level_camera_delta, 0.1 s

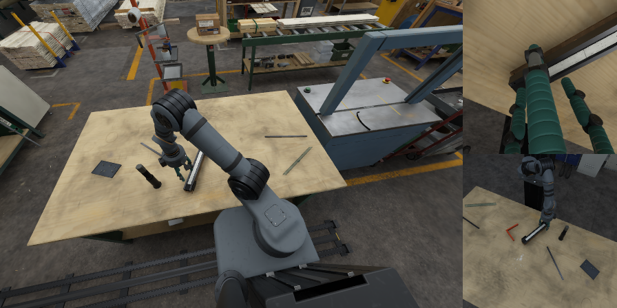R -261 765 396, 1 100 0, -2 0 100, 68. Base. Camera 867, 0 83 56, 100 0 0

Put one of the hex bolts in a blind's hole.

R497501542500524500511
